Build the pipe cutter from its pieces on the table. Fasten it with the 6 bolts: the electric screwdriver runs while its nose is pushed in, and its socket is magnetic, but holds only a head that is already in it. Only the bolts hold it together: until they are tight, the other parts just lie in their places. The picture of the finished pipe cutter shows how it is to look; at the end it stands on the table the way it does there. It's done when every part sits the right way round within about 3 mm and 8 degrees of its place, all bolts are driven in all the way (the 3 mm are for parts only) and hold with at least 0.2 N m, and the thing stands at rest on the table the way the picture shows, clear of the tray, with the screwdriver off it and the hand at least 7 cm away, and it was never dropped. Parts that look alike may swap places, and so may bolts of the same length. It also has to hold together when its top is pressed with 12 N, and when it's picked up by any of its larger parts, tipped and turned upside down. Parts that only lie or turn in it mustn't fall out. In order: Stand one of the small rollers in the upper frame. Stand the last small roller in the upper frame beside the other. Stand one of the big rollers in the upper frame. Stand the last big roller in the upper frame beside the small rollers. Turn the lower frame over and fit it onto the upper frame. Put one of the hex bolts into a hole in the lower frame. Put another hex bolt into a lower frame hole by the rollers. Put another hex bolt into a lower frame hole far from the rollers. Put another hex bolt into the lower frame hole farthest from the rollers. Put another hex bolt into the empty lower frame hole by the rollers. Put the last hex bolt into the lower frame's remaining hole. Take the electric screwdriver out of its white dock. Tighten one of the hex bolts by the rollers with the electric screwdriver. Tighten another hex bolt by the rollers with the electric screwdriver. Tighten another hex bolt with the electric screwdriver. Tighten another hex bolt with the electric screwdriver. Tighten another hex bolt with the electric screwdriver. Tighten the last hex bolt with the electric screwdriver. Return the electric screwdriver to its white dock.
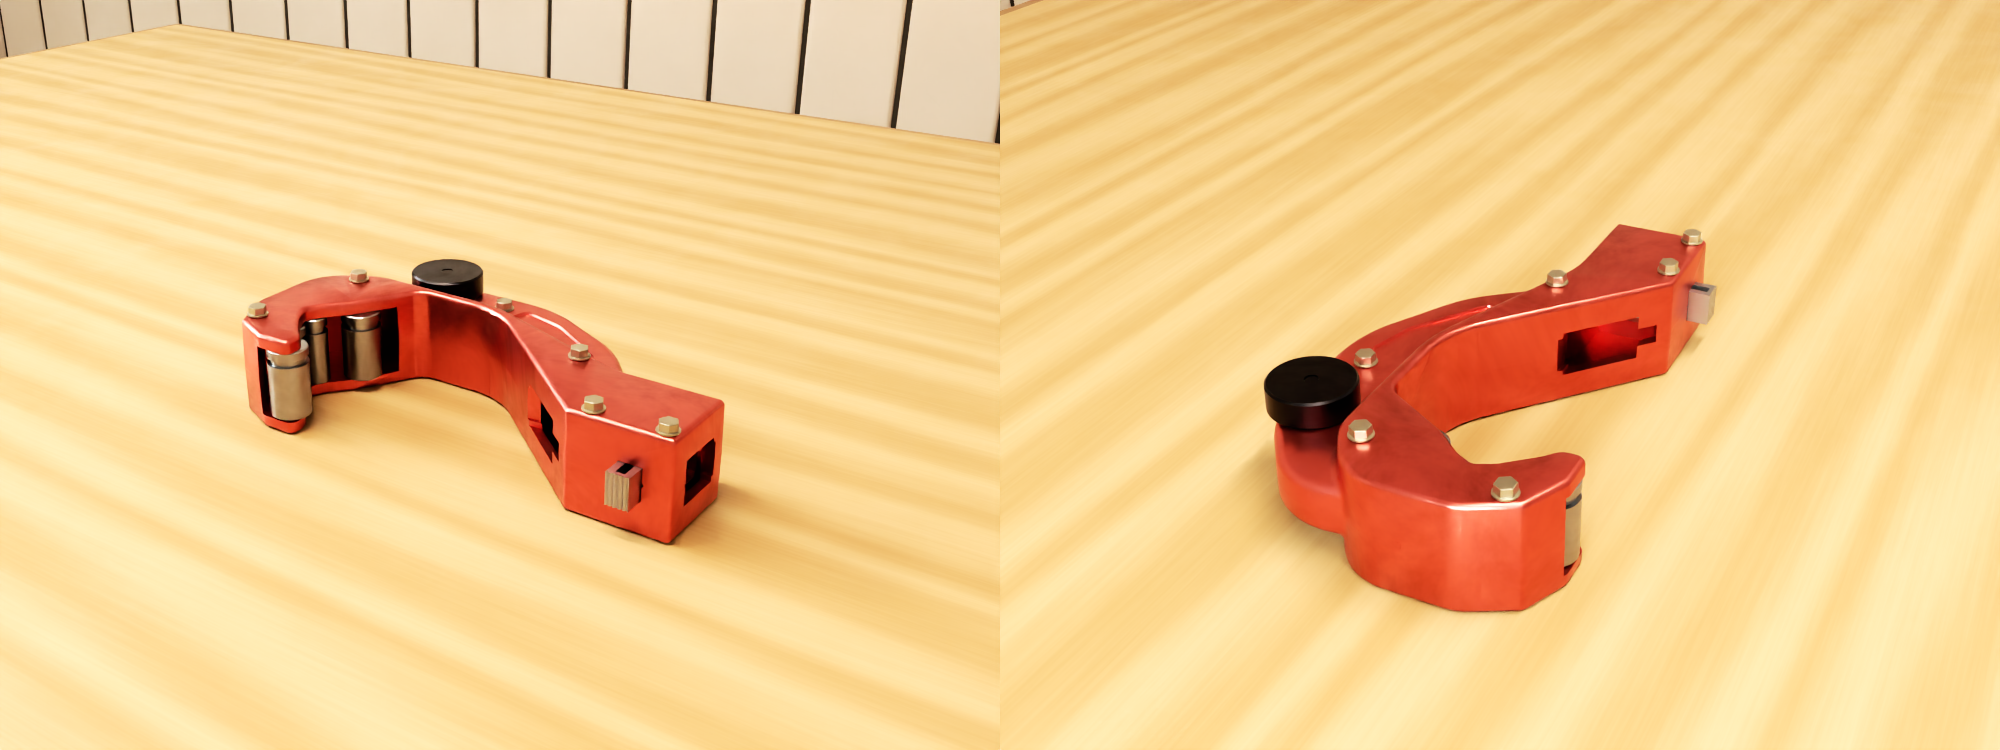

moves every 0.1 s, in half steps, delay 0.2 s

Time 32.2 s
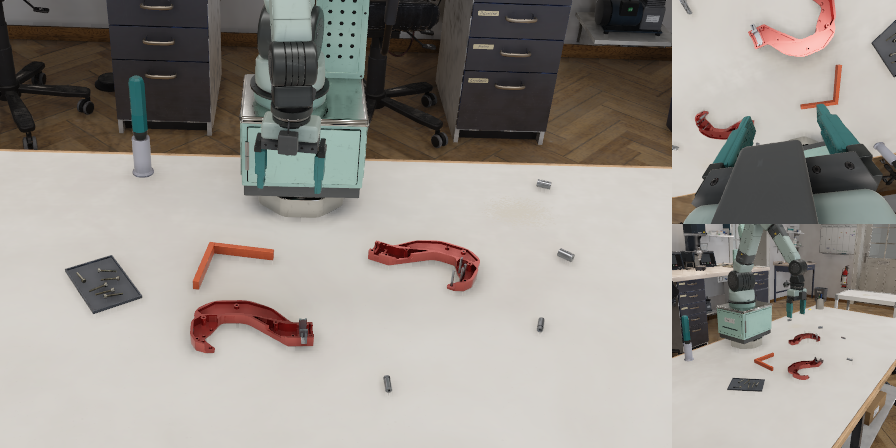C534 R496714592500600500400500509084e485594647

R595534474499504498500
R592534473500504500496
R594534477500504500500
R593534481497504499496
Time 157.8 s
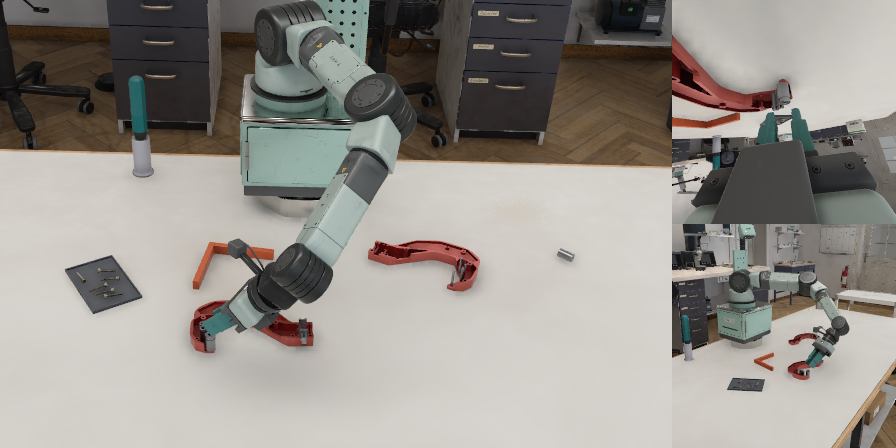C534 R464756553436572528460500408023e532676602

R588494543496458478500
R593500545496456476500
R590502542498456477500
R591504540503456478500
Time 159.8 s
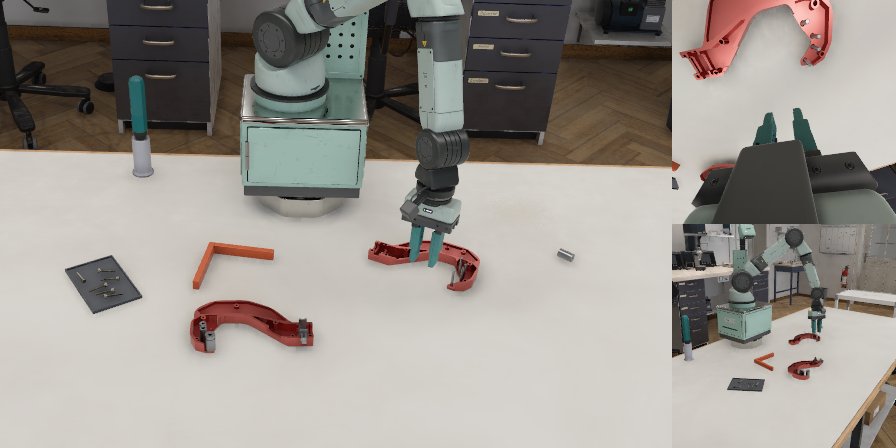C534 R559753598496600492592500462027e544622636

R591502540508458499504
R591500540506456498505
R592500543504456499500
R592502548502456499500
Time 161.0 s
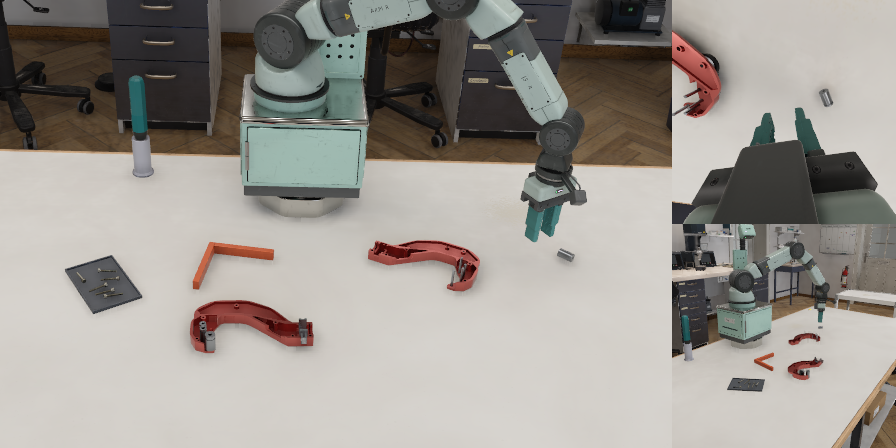C534 R619755626500600500582500557036e565639648

R543534520501478497500
R527538511501486497500
R513532506500494500503
R503520503
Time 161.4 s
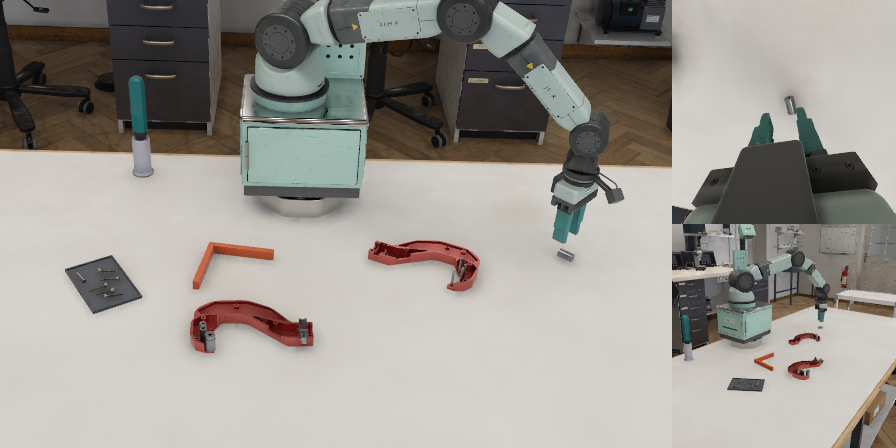C534 R631759632499600500568500573036e571651651

R500510500
R499502498499500498495
hold
hold
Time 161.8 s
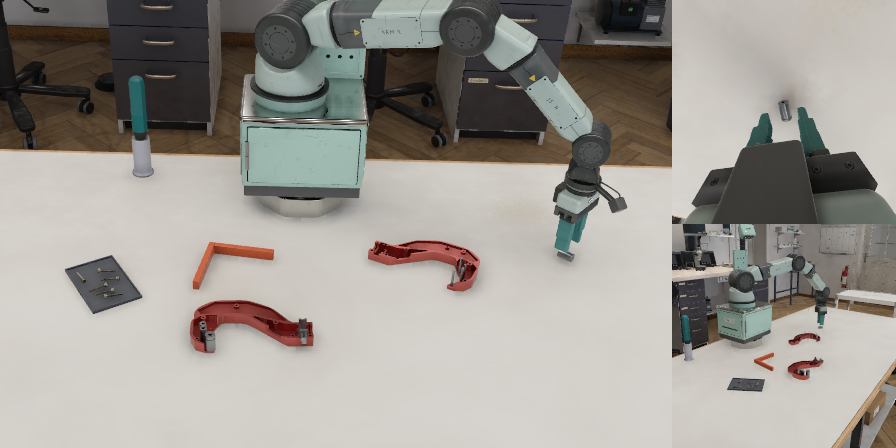C534 R634765633499600500565500576039e572656651

hold
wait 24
R502502499
R503506501
R503510501
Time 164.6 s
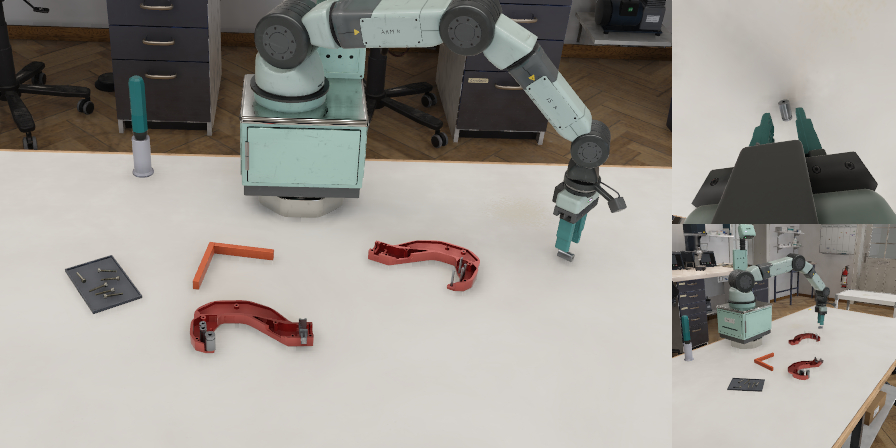C534 R634764633500600500565500576034e572655651

R503512501
R502512499
R502514499
R500512500
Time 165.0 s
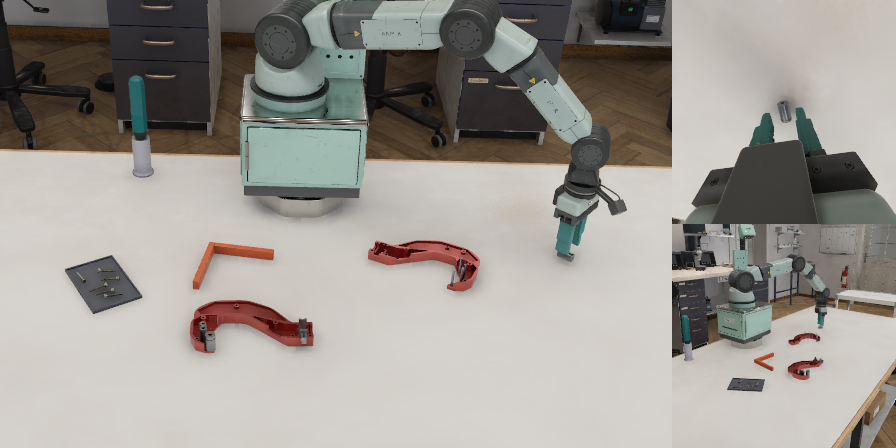C534 R634766633500600500565500576034e573657651

R501512502
R501512502
R500512500
R500512500
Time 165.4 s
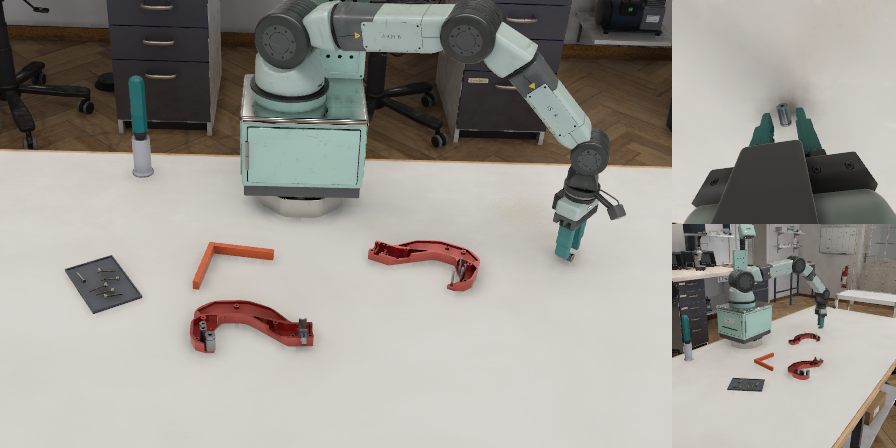C534 R635769633500600500565500576034e573659651

R500512500
R500512500
R500510500
hold
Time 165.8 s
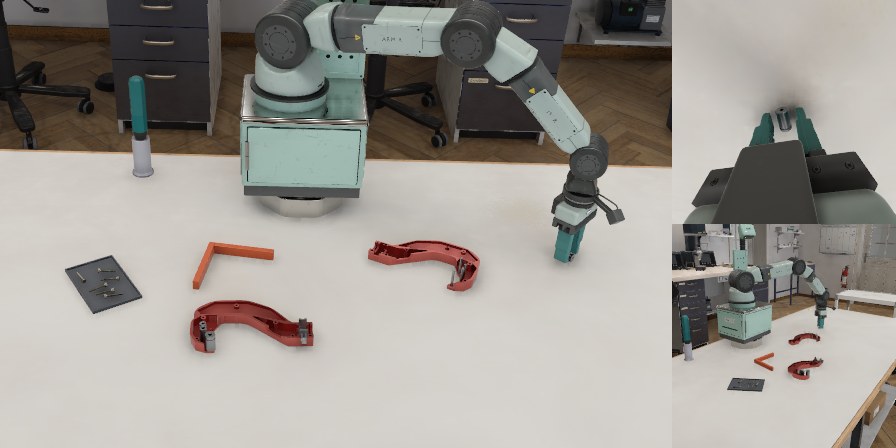C534 R634772633500600500565500576034e574662651

hold
R500500500500500500495
hold
R500500500500500500495
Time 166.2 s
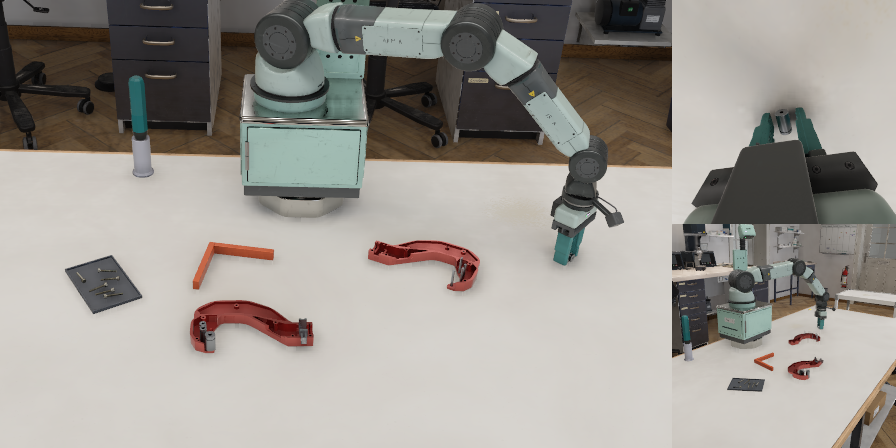C534 R634773633500600500565500576034e574663651

hold
R500500500500500500495
hold
R500500500500500500495
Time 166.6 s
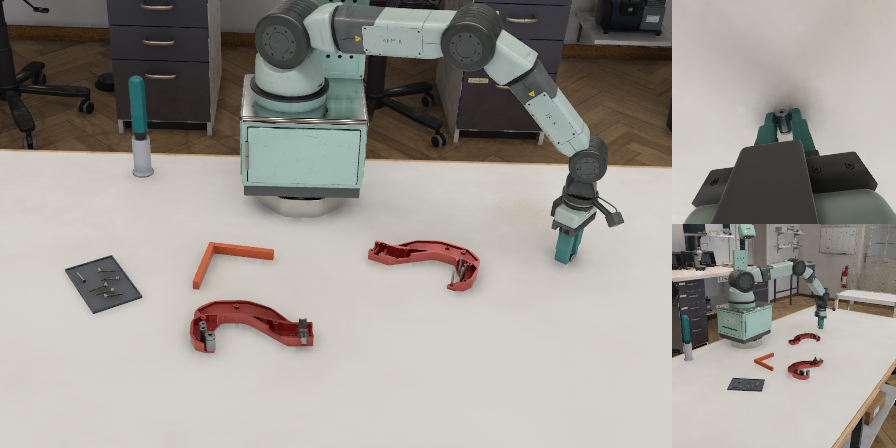C534 R635773633500600500565500576024e574663651

hold
hold
hold
R500500500500500500495
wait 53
R500498500
R500490500
R500478500
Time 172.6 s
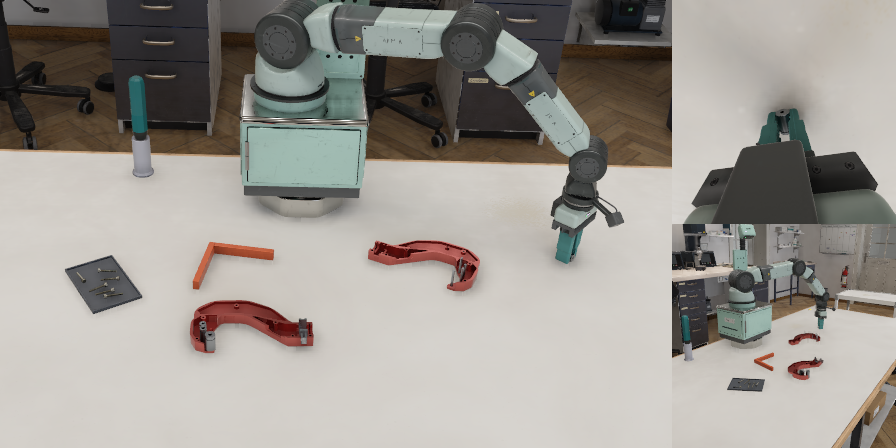C534 R635773633500600500565500576017e574663651

R500462500
R497448499500502500500
R485438493501508502500e487442505
R470434487501514502500
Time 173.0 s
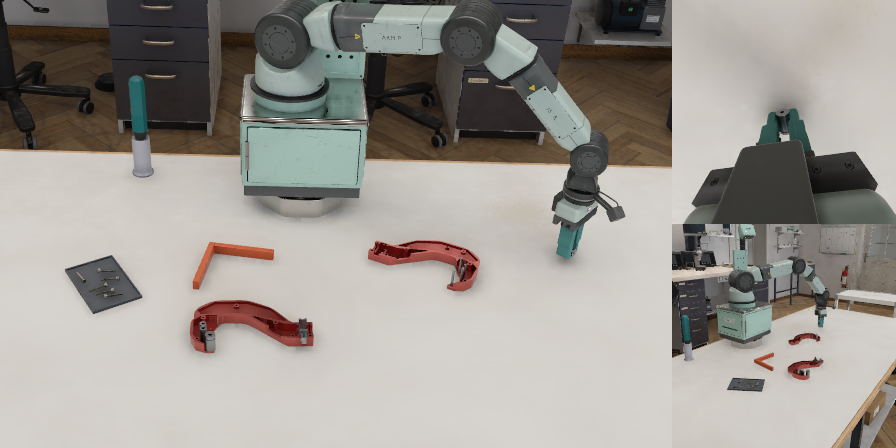C534 R635769634500600500565500576017e573659651

R446442481500526500500
R422458473500538500500
R408472467500544500500
R406482468501544502500
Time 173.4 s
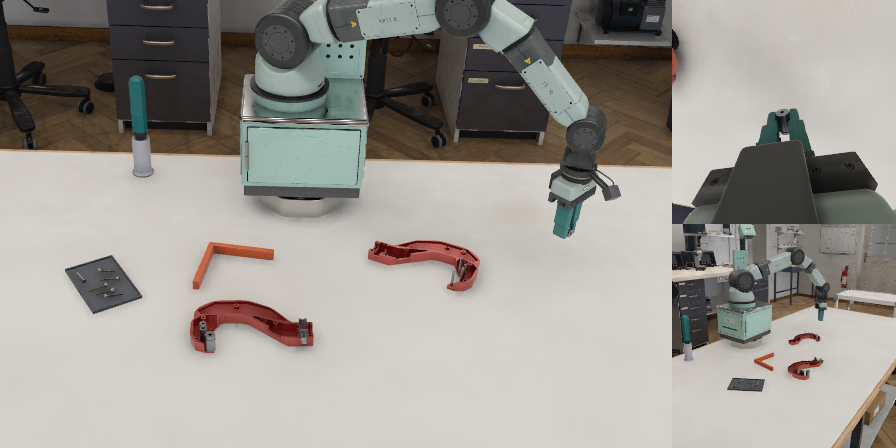C534 R628755631500600500573500569017e568645651

R408486467501544502500e465450491
R410486469500546500500
R408488467500546500500
R408490467501546502500
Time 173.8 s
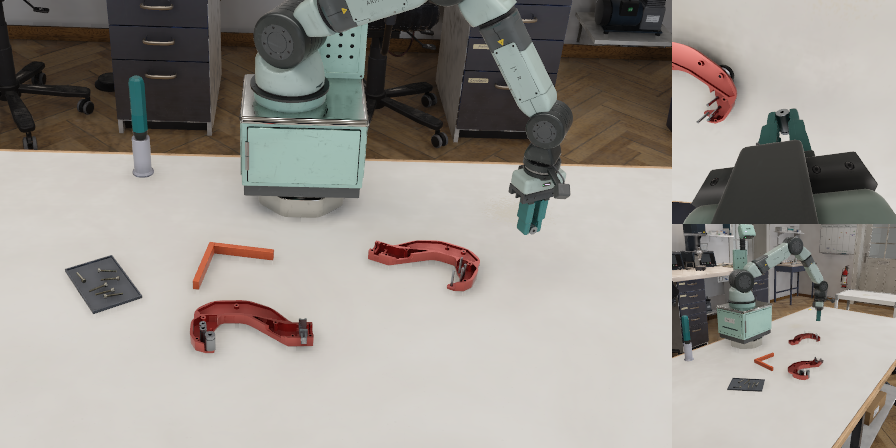C534 R610751625500600500590500545017e560631649

R407492465501546502500
R409492467500544500500e465470485
R407494465500544500500
R403496467501546502500
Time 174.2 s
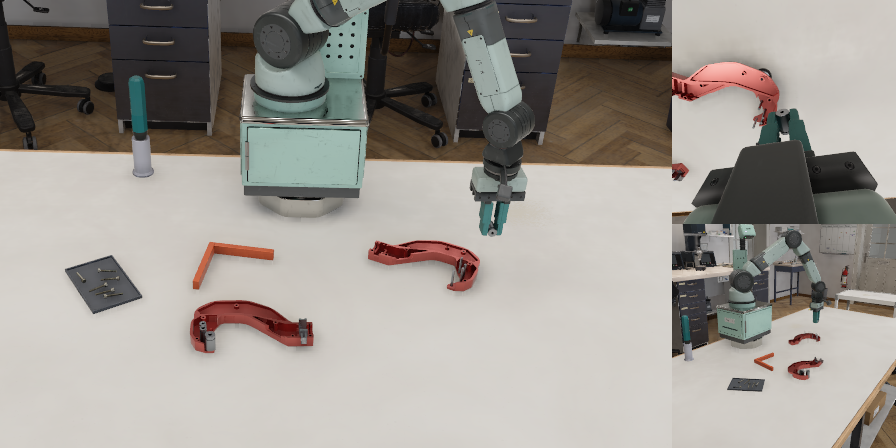C534 R590749618500600500599500511017e551622645

R401498467501546502500
R407502472500544500500
R406506470500546500500e464490470
R405510466500546500500
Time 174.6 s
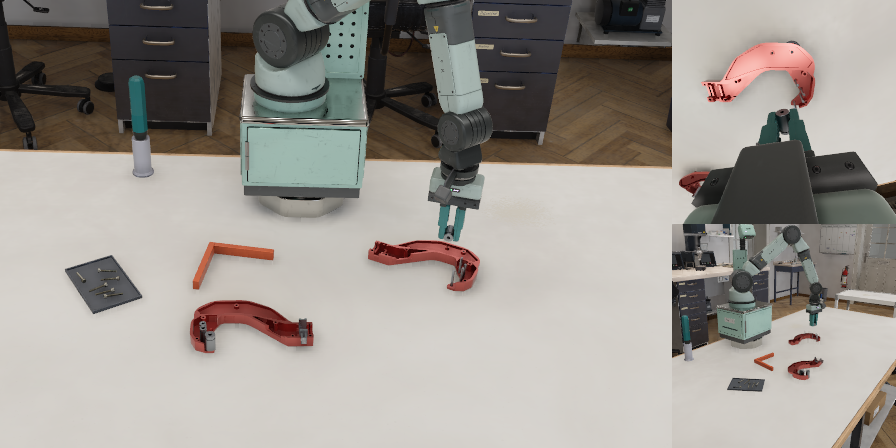C534 R569748611500600500597500476017e542617640

R404514462500546500500
R406518464501544502500
R407522465501544502500
R407522465500544500500
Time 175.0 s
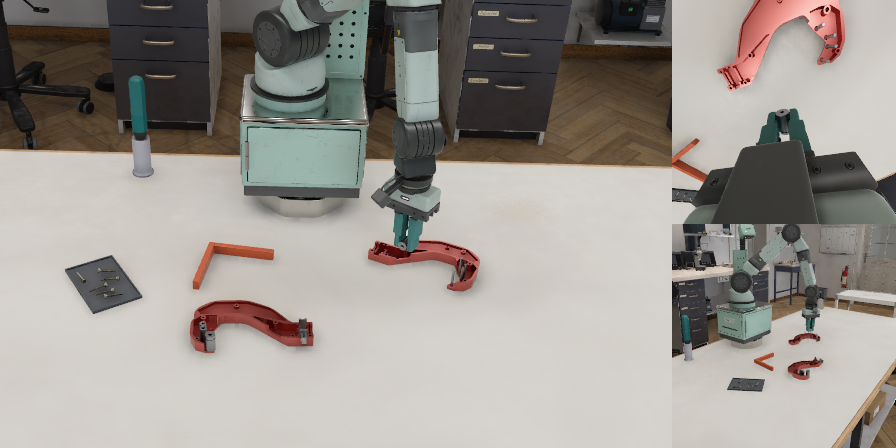C534 R546750603501600500581500441017e533616632

R409522465500542500500
R408524463498544501500
R418530468498538501500e452526456
R427538475500534500500
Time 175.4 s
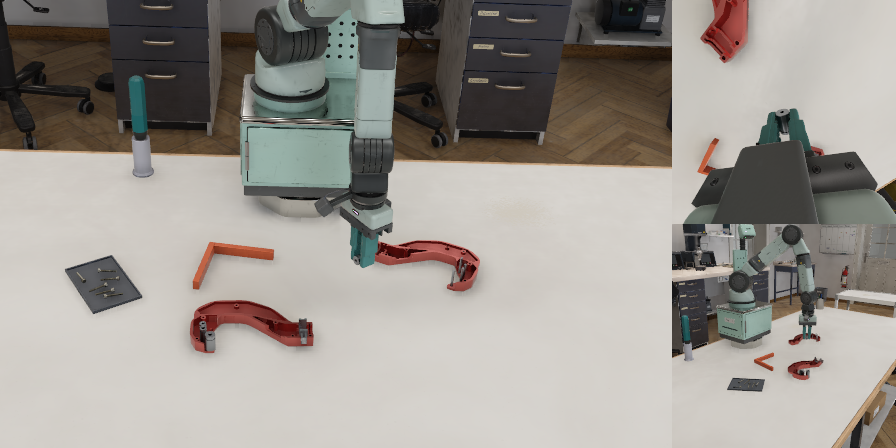C534 R525755596500600501557501418017e521618621

R449542482500524500500
R468542488500516500500
R485534493
R493526498500504500500
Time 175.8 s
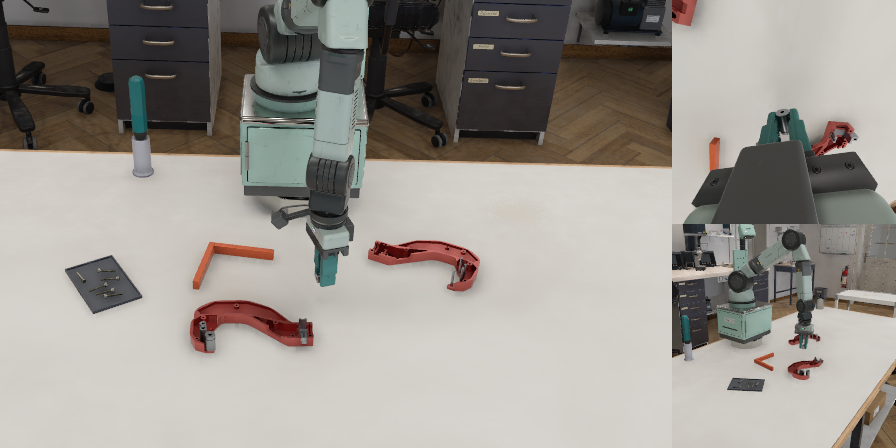C534 R510763590500600500535500406017e511625611

hold
R500502500
hold
hold
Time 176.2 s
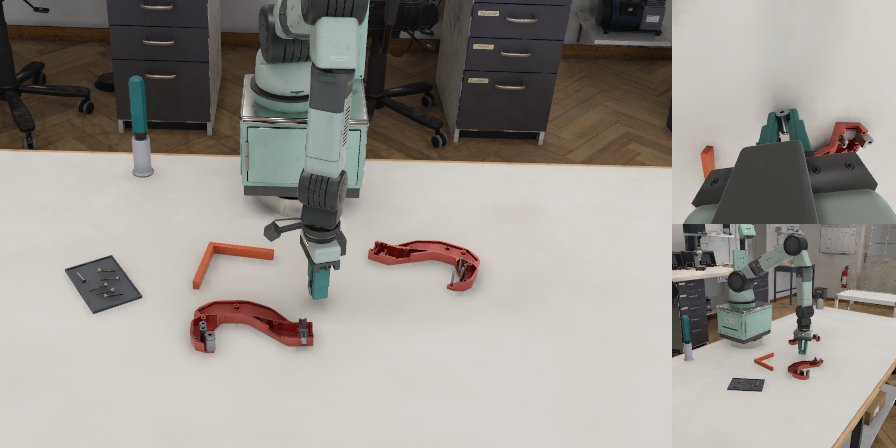C534 R508768589500600500531500405017e508630607

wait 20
R500502500
R503506501
R503510501
R503512501
R500512500
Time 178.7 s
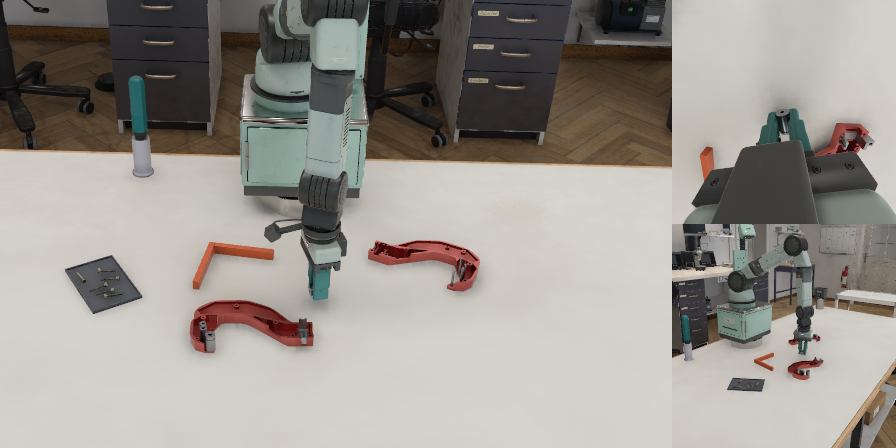C534 R508769589500600500531500405017e508630607

R500510500
R500508500
R500508500
R500510500
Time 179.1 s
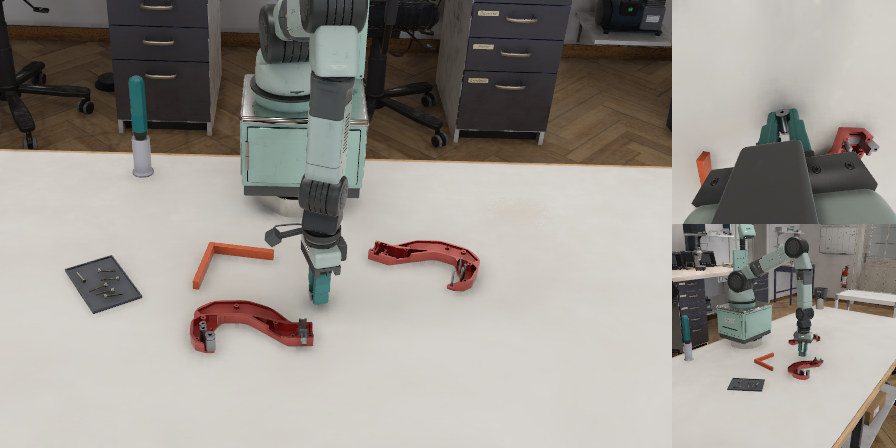C534 R508771589500600500531500405017e508632606

R500510500
hold
R500500500
hold
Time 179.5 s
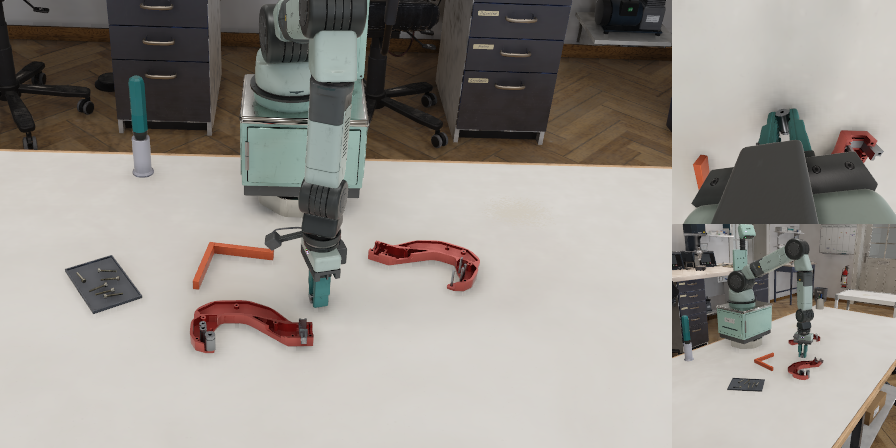C534 R508773589500600500531500405017e508634605

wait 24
R500500500500500500517
hold
hold
hold
hold
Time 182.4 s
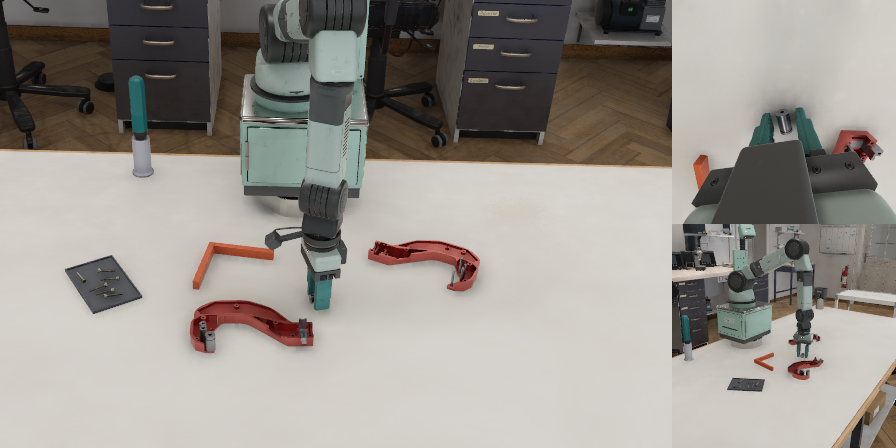C534 R508773589500600500531500405034e508634605

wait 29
R500492500
R500478500
R500464500501500496500
R500452500503500490500
R498452501509500478500
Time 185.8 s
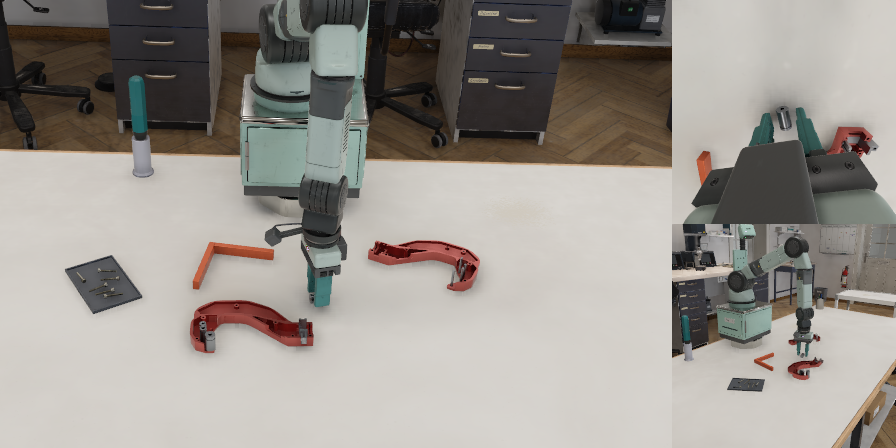C534 R508771589500600500531500405034e508632606

R499456503514500463500
R498464501517500453500
R499470498519500446500e342522499
R501480497517500447500
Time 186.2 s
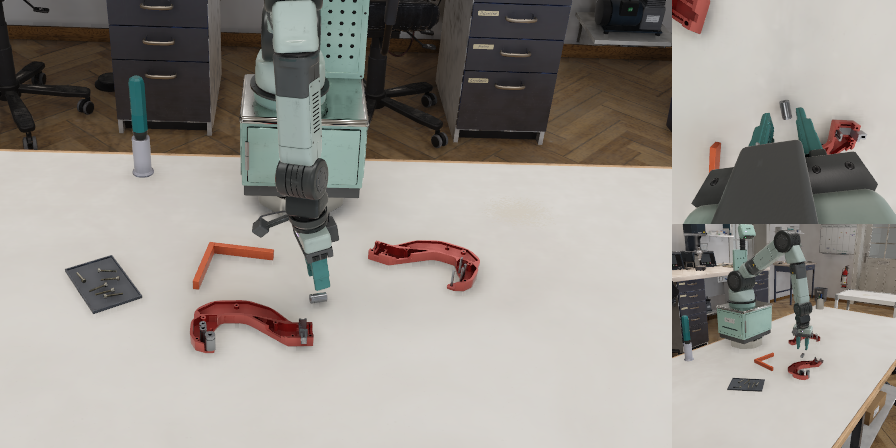C534 R508760590521597508531501405034e492625608

R502492499513502453500
R502510499511502464500
R501526497508500474500
R499530498505500485500e474548486
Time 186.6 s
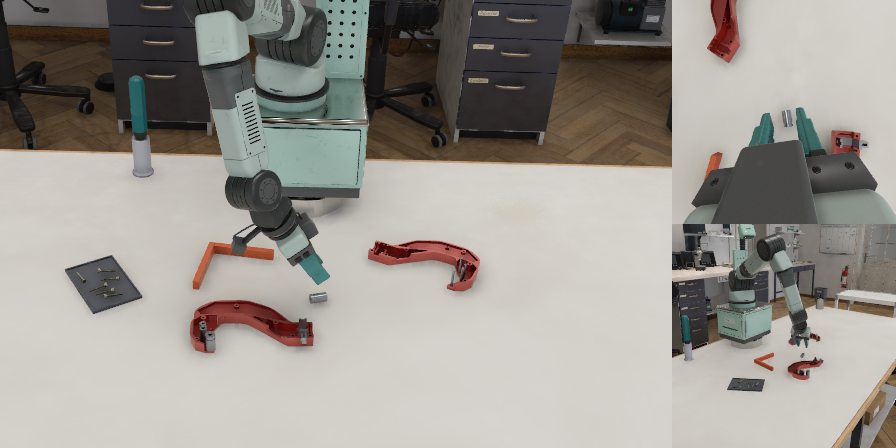C534 R508757589554583517530500405034e462632608

R500526500
R503516501501500497500
hold
hold
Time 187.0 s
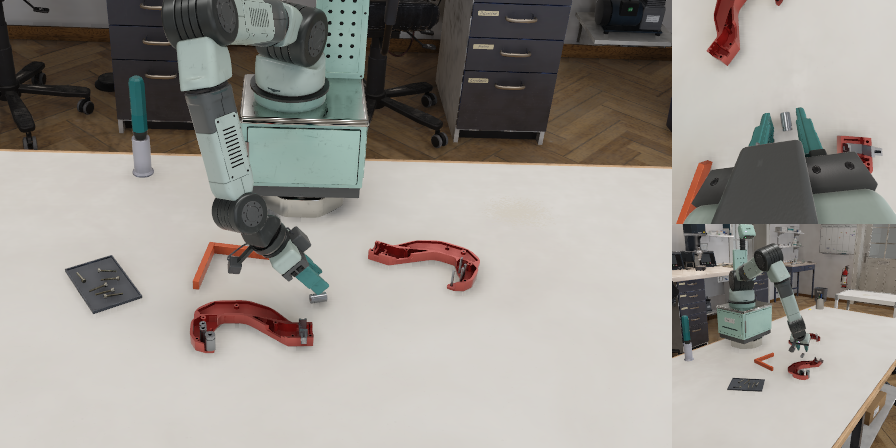C534 R509762589561577520530501405034e455642605

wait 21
R500502500
R498506501
R499510503
R501510502
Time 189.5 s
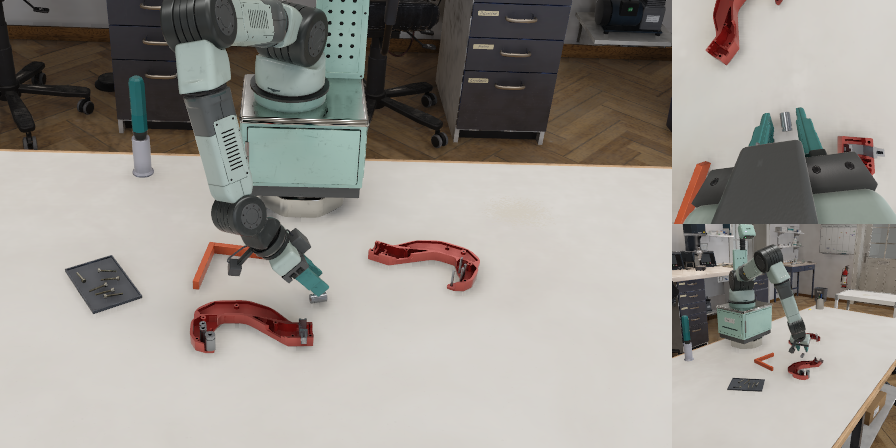C534 R509763589562576520530500405034e454643605

R500510500
R500510500
R500512500
R500514500
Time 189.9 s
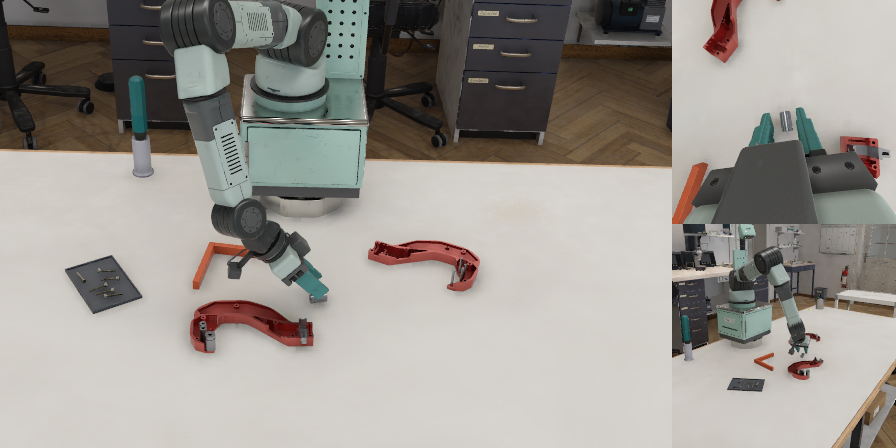C534 R509765589562576520530500405034e454645605

R498512501
R498512501
R500512500
R500510500
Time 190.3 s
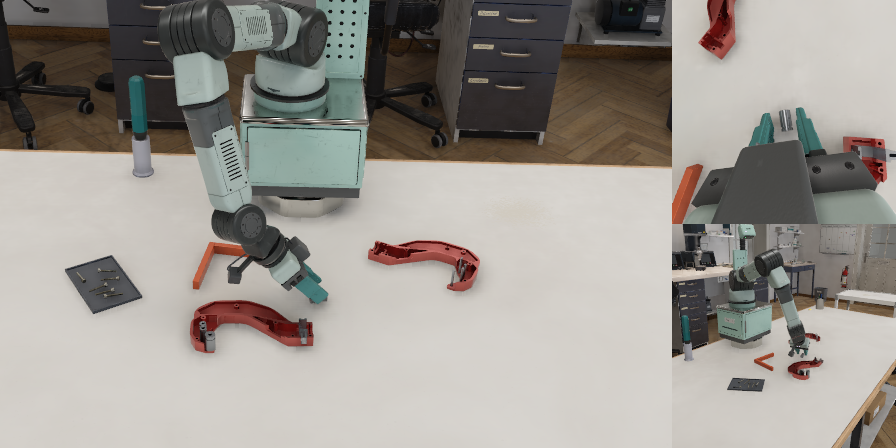C534 R508767590562576520530500405034e453648604

R500510500
hold
hold
R500500500500500500495
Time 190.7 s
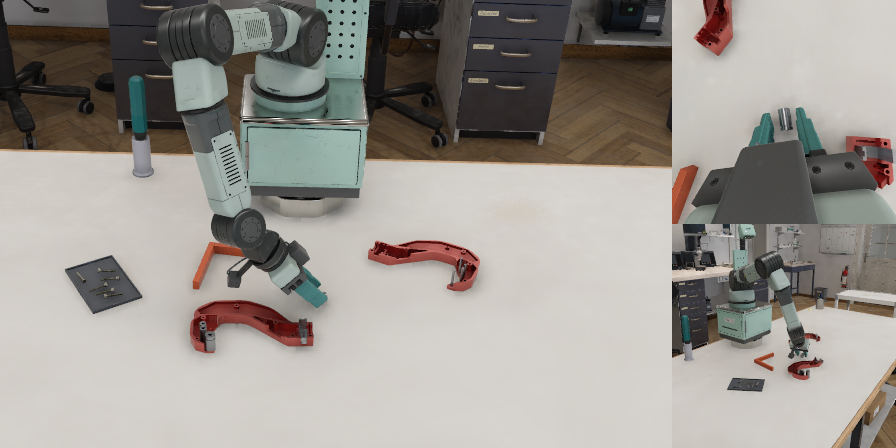C534 R508770590562576520530500405034e453650603

hold
hold
R500500500500500500495
hold
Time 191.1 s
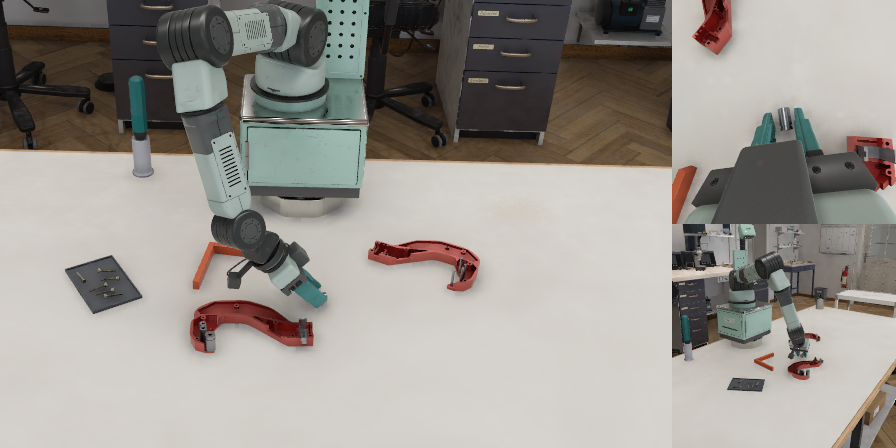C534 R508770590562576520530500405029e453650603

R500500500500500500495
hold
R500500500500500500495
hold
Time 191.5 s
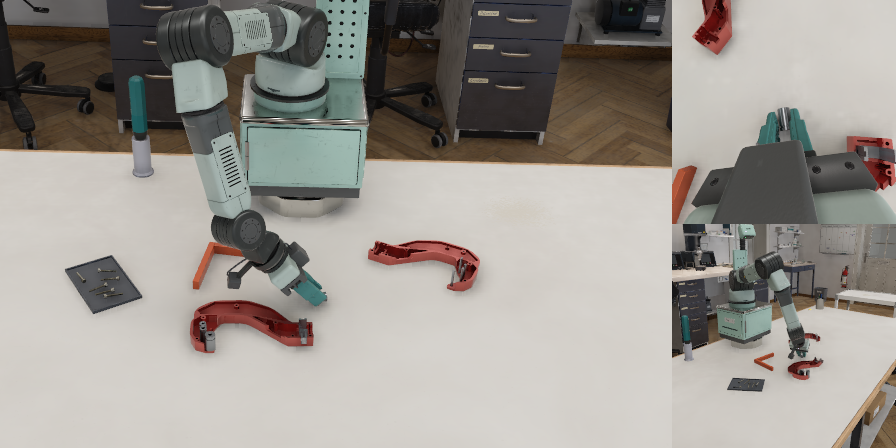C534 R508770590562576520530500405019e453650603

R500500500500500500495
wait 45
R500492500
R500480500
R499466498
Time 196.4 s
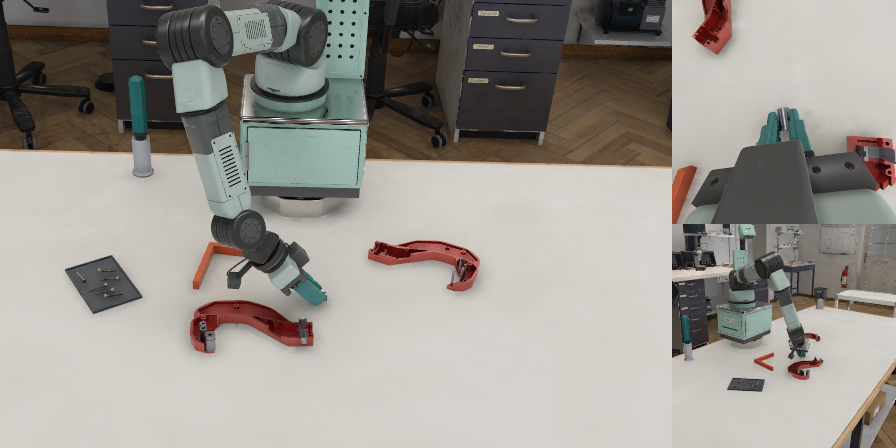C534 R508770590562576520530500405017e453650603

R499452498
R490438497498498505500e520436520
R474432492495494515500
R452434483490490527500
